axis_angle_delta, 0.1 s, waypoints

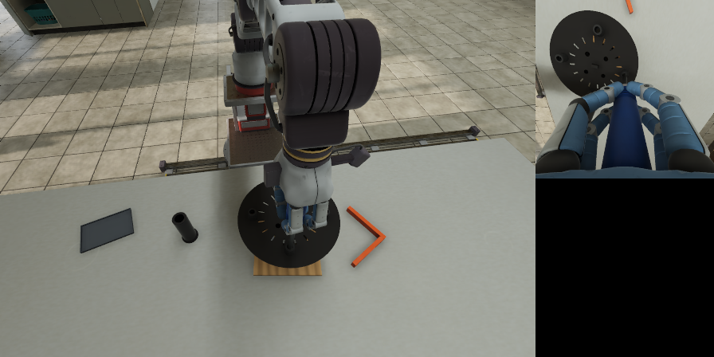R 1035 15 310, 2 -3 -100, 99 15 1, 3, tips 19 -9 146, 18 10 146, -18 10 145, -18 -9 145. Base. Camera 1235 -47 672, -62 6 -78, 13 99 -3

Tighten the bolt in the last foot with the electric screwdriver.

position: 0.0 0.0 -0.5; rotation: 0.90 0.43 0.04 0.3; gripper: 0.0; thumb: -0.3 1.8 -1.0; index: 0.9 -2.5 -1.4; middle: 0.8 -2.4 -1.4; ring: 0.9 2.4 -1.4
base: 0.0 0.0 0.0
